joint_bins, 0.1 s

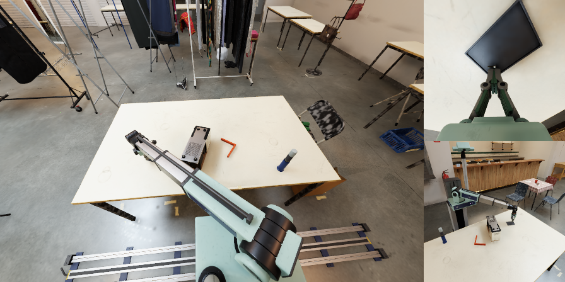R joints -46 79 185 183 0 -80 -74, 615 583 782, 0 0 -100, -87 -50 0, 0. Torso joints 674. Base. Camera 30 163 1658, 62 -5 -78, -9 -100 0

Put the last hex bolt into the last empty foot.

129 128 128 128 128 128 127 0 128 128 128 128
